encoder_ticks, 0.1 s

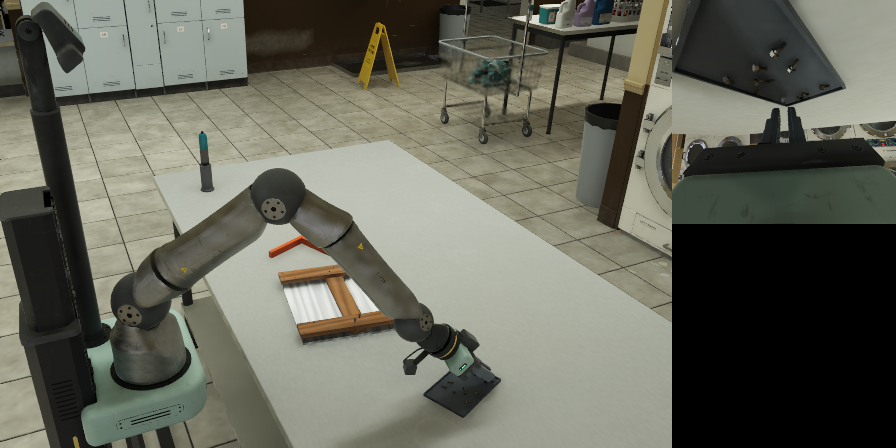R joints 33 44 5 98 -53 -13 -142, 672 -301 34, 72 -16 -67, 21 98 0, 10. Torso joints 404. Base. Camera -42 -1151 919, 36 82 -45, 92 -40 0
2425,2545,2105,3167,1448,1902,429,10,404,0,0,2048

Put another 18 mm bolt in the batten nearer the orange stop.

2420,2548,2099,3169,1454,1893,425,10,404,0,0,2048
